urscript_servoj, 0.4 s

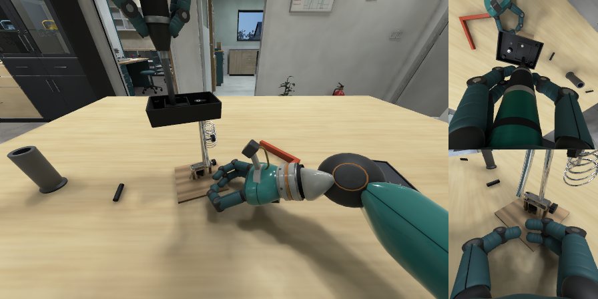R joints 17 15 -22 104 58 -52 42, 422 24 19, 36 82 -44, 92 -40 1, 6, tips 0 -12 129, 12 11 131, -12 12 130. L joints 93 45 -50 98 92 -109 12, 462 95 298, 2 -2 -100, -51 86 -2, 19, tips 0 19 145, 12 -19 146, -12 -15 146. Torso joints 467. Base. Head 0 35. Camera 194 0 274, 82 0 -57, 0 -100 0
servoj([0.2903, 0.2692, -0.3894, 1.8215, 1.0092, -0.8998, 0.7348]) # right
rq_move(243) # right
set_thumb([0.000, -0.012, 0.129]) # right
set_index([0.012, 0.011, 0.131]) # right
set_middle([-0.012, 0.012, 0.130]) # right
servoj([1.6180, 0.7924, -0.8695, 1.7019, 1.6006, -1.9092, 0.2174]) # left
rq_move(217) # left
set_thumb([0.000, 0.019, 0.145]) # left
set_index([0.012, -0.019, 0.146]) # left
set_middle([-0.012, -0.015, 0.146]) # left
set_torso([0.467])
set_base([0.000, 0.000, 0.0000])
set_head([0.0011, 0.6125])

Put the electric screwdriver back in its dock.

servoj([0.2906, 0.2681, -0.3919, 1.7969, 1.0191, -0.8958, 0.7189]) # right
rq_move(233) # right
set_middle([-0.012, 0.021, 0.137]) # right
servoj([1.6873, 0.8210, -0.9186, 1.6846, 1.6671, -1.8888, 0.2146]) # left
rq_move(247) # left
set_thumb([0.000, -0.008, 0.131]) # left
set_index([0.012, 0.003, 0.137]) # left
set_middle([-0.012, 0.003, 0.138]) # left
set_base([0.000, 0.000, 0.0002])
